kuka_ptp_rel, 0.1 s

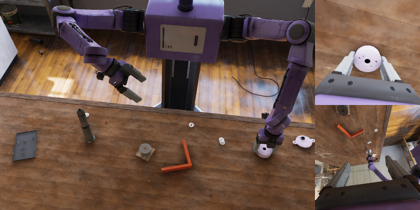R joints 126 65 69 112 -17 -77 -30, 450 -138 1088, 1 71 -71, -100 0 -1, 94. L joints 135 42 1 103 -47 -41 31, 466 412 779, 4 3 -100, -4 100 3, 68. Torso joints 698. Base. Camera 1173 28 1923, -61 -8 -79, -13 99 0

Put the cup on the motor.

R: PTP_REL {A1 -0.66, A2 0.34, A3 0.04, A4 0.26, A5 -0.01, A6 0.85, A7 -1.16}
R: GRIP(86.0)
L: PTP_REL {A1 0.38, A2 0.02, A3 -0.10, A4 0.13, A5 0.15, A6 -0.25, A7 -0.01}
L: GRIP(61.8)
